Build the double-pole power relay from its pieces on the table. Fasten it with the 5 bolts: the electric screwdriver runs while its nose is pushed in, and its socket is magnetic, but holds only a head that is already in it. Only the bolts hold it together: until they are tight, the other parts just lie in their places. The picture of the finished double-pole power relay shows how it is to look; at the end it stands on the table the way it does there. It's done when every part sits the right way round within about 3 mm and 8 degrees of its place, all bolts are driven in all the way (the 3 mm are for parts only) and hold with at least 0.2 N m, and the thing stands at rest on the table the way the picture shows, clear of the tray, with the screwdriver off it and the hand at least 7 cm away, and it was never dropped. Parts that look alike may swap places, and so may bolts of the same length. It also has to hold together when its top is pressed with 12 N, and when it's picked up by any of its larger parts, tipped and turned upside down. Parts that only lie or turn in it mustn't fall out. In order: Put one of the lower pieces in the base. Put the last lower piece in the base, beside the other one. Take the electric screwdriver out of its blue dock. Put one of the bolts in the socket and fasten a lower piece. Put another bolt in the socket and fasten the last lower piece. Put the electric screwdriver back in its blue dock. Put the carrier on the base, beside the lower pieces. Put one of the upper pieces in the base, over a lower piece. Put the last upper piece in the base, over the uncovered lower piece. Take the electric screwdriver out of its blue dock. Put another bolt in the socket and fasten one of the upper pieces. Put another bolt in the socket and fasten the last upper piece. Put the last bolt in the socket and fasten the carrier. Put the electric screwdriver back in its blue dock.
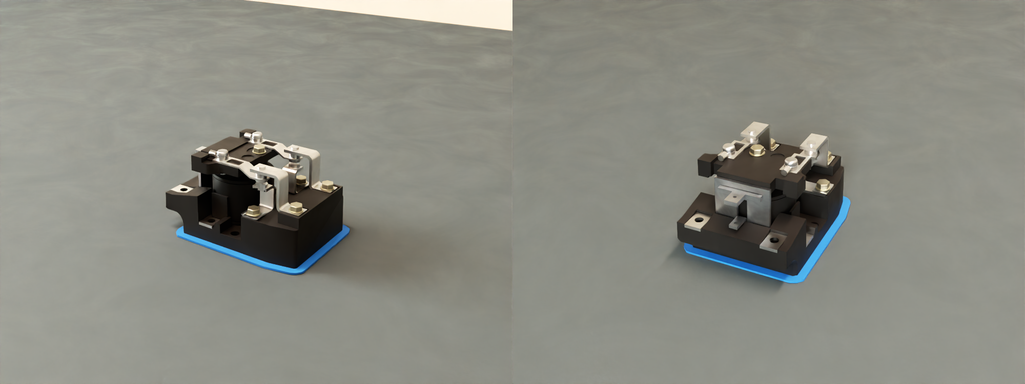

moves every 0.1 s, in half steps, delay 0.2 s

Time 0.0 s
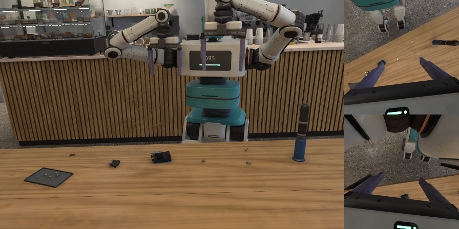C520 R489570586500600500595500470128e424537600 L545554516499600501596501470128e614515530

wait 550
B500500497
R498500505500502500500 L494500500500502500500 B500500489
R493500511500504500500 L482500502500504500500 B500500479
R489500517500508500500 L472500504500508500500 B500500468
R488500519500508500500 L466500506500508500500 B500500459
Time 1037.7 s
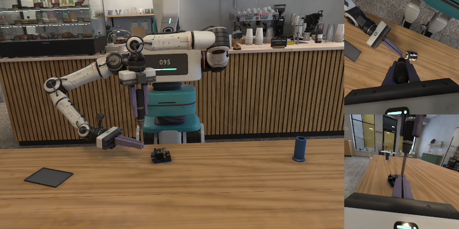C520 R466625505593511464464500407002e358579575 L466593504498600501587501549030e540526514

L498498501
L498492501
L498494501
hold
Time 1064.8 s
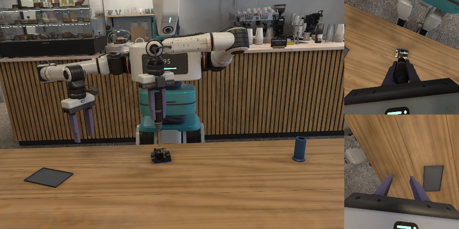C520 R406619511500600500448500414060e356559566 L482597506498600501587501549030e558526513

hold
hold
hold
hold
hold
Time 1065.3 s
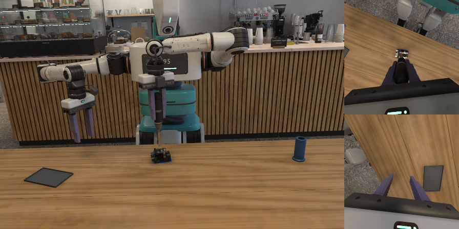C520 R406619511500600500448500414060e356559566 L482597506498600501587501549030e558526513

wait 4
L502504499
L502510499
L501512497
L500508500
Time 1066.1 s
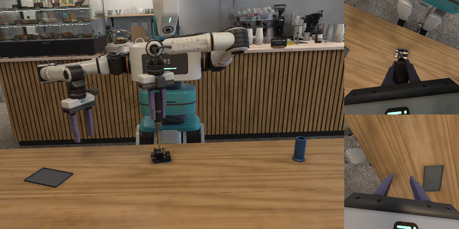C520 R406619511500600500448500414060e356559566 L483598506498600501587501549030e558527513

L500502500
hold
L501498502
hold
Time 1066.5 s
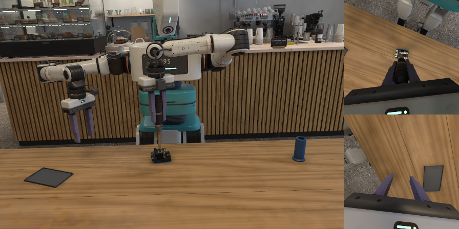C520 R406619511500600500448500414060e356559566 L483600505498600501587501549030e558528512

hold
L500500500
hold
hold
hold
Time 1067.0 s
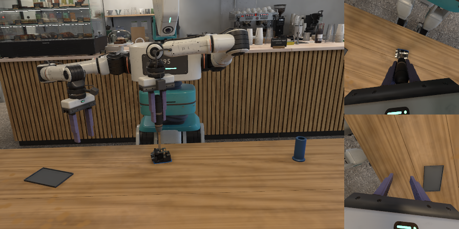C520 R406619511500600500448500414060e356559566 L483600506498600501587501549030e558528512

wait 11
L500500500
L500502500
hold
L500502500
hold
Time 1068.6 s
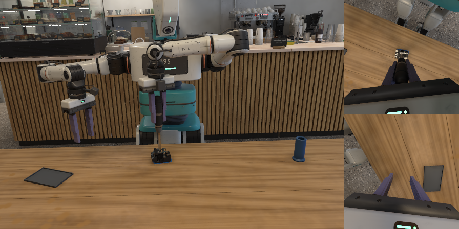C520 R406619511500600500448500414060e356559566 L483601506498600501587501549030e558528512

L501500497
hold
L503500497
hold
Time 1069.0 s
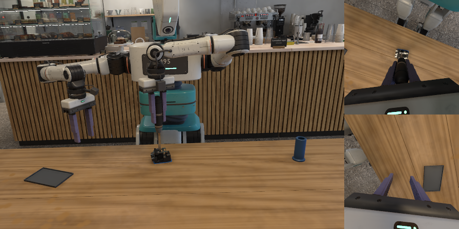C520 R406619511500600500448500414060e356559566 L483601506498600501587501549030e558528512

L503500501
L499500503
hold
L498500501
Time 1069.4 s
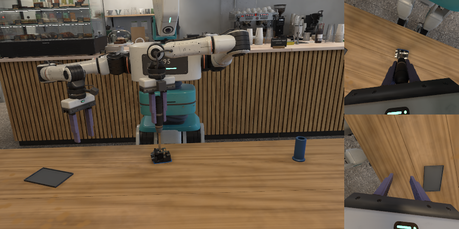C520 R406619511500600500448500414060e356559566 L483601506498600501587502549030e559528512

L497498499
L499500498
hold
L502504499
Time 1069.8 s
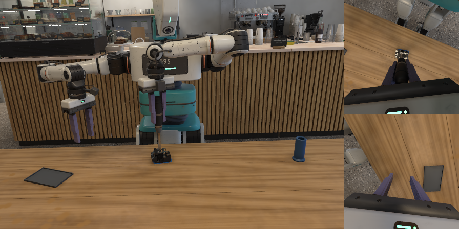C520 R406619511500600500448500414060e356559566 L482601506499600501587501549030e558528512

L502506499
L500510500
L500512500
L500512500
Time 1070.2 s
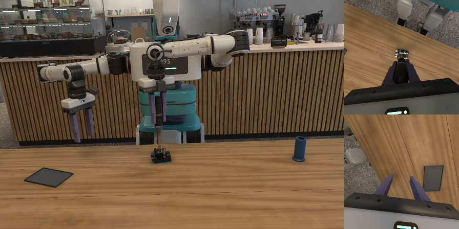C520 R406618511500600500448500414060e356559566 L483601506498600501587501549030e558529512

hold
hold
hold
hold
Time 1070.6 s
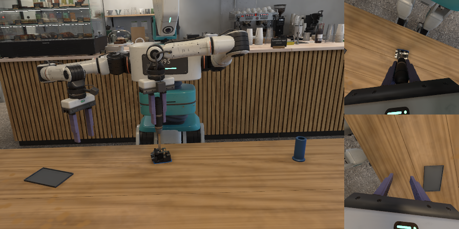C520 R406618511500600500448500414060e356559566 L483602506498600501587501549030e558529512

R500500500 L500510500
hold
hold
hold
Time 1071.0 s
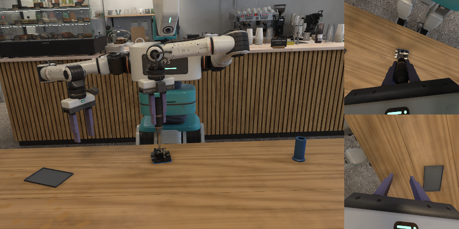C520 R406618511500600500448500414060e356559567 L483602506498600501587501549030e558529512

hold
hold
hold
hold
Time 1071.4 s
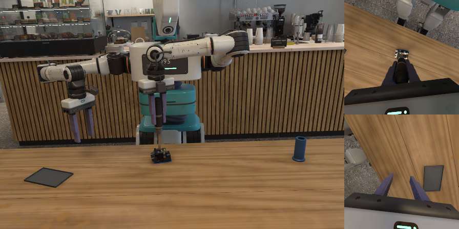C520 R406618511500600500448500414060e356559567 L483602506498600501587501549030e558529512

hold
L501510497
hold
hold
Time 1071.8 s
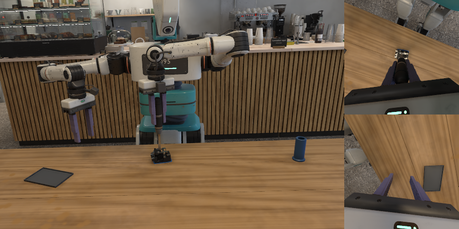C520 R406618511500600500448500414060e356559567 L483602506498600501587501549030e558529512

L500508500
L500510500
hold
hold
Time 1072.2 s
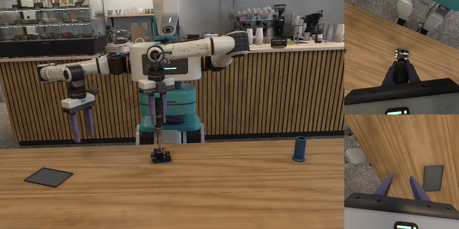C520 R406618511500600500448500414060e356559567 L483602506498600501587501549030e558529512

hold
hold
hold
hold
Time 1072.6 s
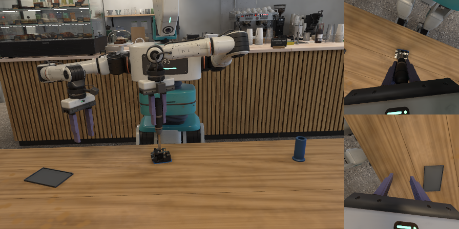C520 R406618511500600500448500414060e356559567 L483603506498600501587501549030e558529512

hold
hold
hold
hold
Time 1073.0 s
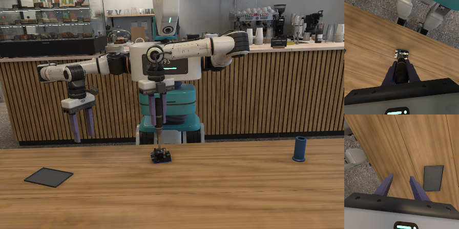C520 R406618511500600500448500414060e356559567 L483603506498600501587501549030e558529512

hold
hold
hold
L502508499
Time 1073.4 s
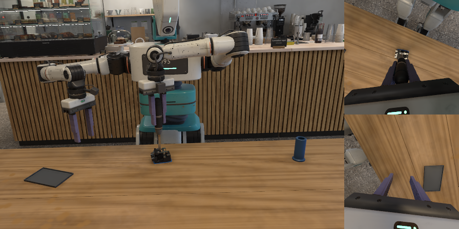C520 R406618511500600500448500414060e356559567 L482603506498600501587501550030e558529512

hold
hold
hold
hold
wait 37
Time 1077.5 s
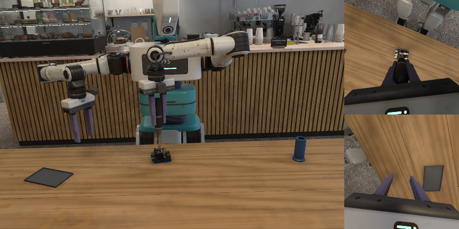C520 R406618511500600500448500414060e356559567 L483603506498600501587501549030e558530512

hold
hold
hold
hold
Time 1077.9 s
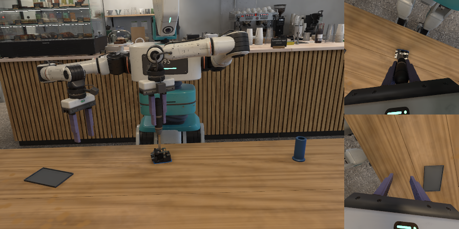C520 R406618511500600500448500414060e356559567 L483603506498600501587501549030e558530512

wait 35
L500506500
L500500500
L500496500
L502498499498494501500
L502500499498488501500
L501498497500490500500
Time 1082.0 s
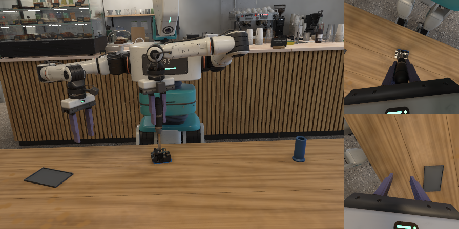C520 R406619511500600500448500414060e356559567 L483602506498600501587501549030e558529512

L499494498
L499488498
L500486500497500499500e496484506
L500490500
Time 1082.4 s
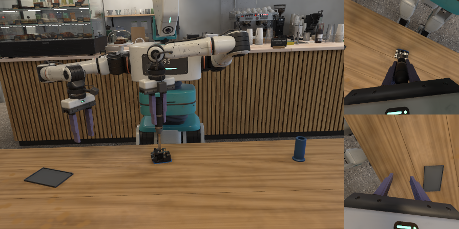C520 R406619511500600500448500414060e356559567 L483602506498600502584501554030e558529512

hold
hold
hold
hold
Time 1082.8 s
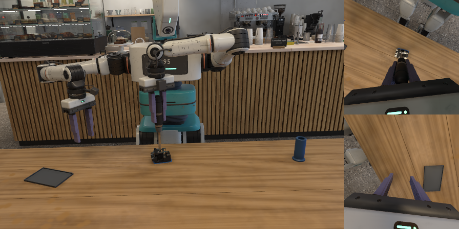C520 R406618511500600500448500414060e356559567 L483600505498600500584501554030e558527513

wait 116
L500494500
L500482500
L504470499
L521464493
L546464486
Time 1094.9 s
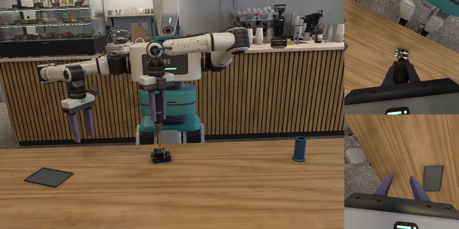C520 R406619511500600500448500414060e356559567 L483598505498600501584501554030e558526513

L572474477
L591486470
L598490470e581506525
L598490472501502497500
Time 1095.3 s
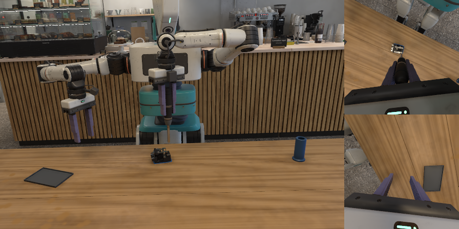C520 R406619511500600500448500414060e356559567 L495591501498600500584502554030e567525515

L598488472
L599488474500502500500
L597488474500502500500e566510538
L597490474
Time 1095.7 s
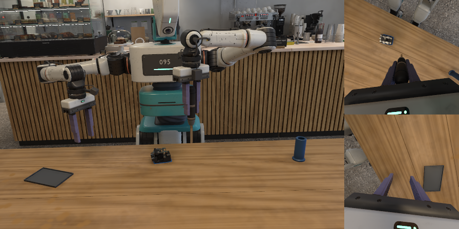C520 R406619511500600500448500414060e356559567 L517590495498600501585501553030e585527521

L600488477499502498500
L602488483
L600490490
L600492494e546512547
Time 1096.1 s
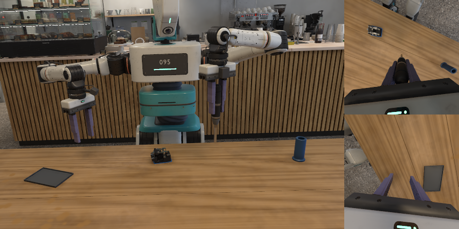C520 R406619511500600500448500414060e356559567 L540587489498600500585502552030e600531530

L601492498499502498500
L603492502
L601490505
L601490509502502499500
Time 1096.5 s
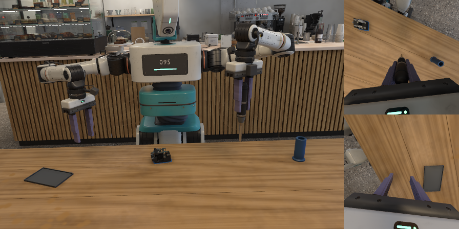C520 R406619511500600500448500414060e356559567 L562586488498600500586502551030e611535541

L600490513e528512549
L600490518
L600488518499502498500
L602490519
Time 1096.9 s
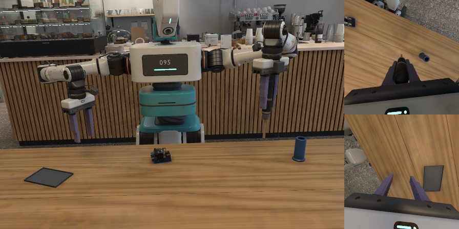C520 R406619511500600500448500414060e356559567 L585584491498600501587502550030e619539552

L603490521
L600492520
L590504515499502498500
L571522509
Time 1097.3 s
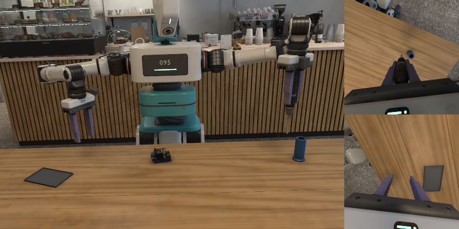C520 R406618511500600500448500414060e356560566 L608583495498600500587502549030e624543562

L537546504
L511564500
L499570498
L500564500
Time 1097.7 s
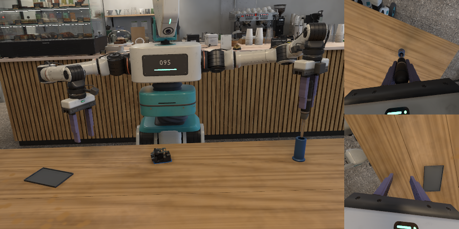C520 R406618511500600500448500414060e356560566 L621590497499600500587501549030e626547567

L500552500e502504512
L500540500
L497530499
L496528501
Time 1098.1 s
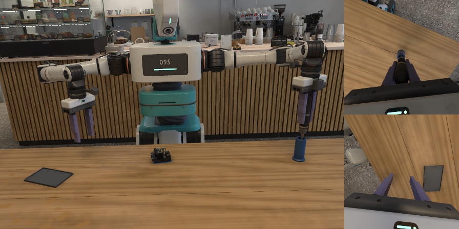C520 R406618511500600500448500414060e356559566 L621604497499600500587501549030e627550570

L496524501
L499520503
L500510500
hold
